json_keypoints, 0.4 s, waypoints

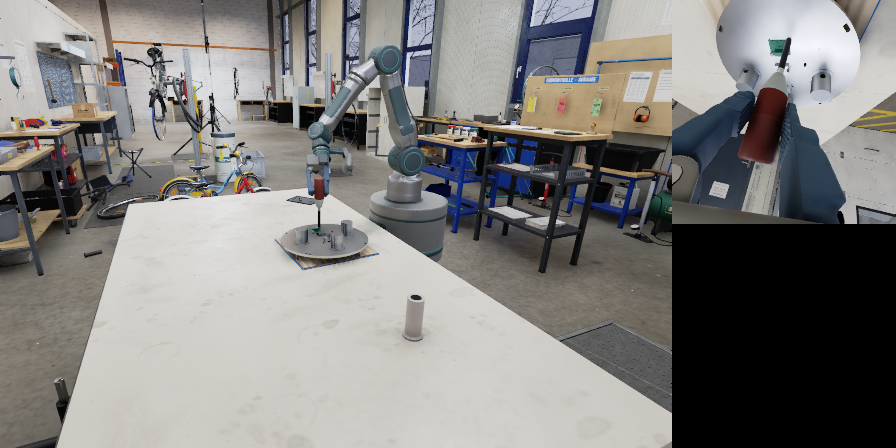R 454 125 178, 17 62 -77, -97 26 0, 37. Base. Camera 941 1380 530, -37 -87 -33, -92 39 1
{"arm": {"points": [434.0, 50.2, 269.7, 481.4, 117.4, 177.8, 426.6, 131.9, 177.5]}, "base": [0.0, 0.0, 0.000]}

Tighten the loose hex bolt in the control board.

{"arm": {"points": [429.0, 49.0, 288.2, 472.2, 117.1, 196.2, 426.3, 129.3, 195.9]}, "base": [0.0, -0.1, 0.000]}
